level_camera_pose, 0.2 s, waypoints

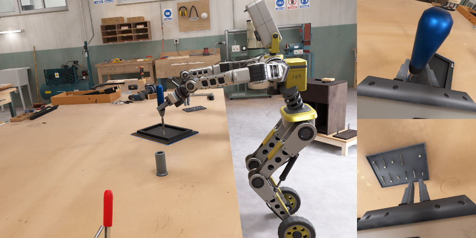R 19 481 2185, 0 100 0, -91 0 -42, 13. L -111 337 1503, -76 53 37, 44 0 90, 35. Base. Camera 521, -2 26 97, 100 8 0
R505620796500600500409500458013 L472584626424553537544500590035 B500500500

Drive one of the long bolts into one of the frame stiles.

L472586626424553537544500590025
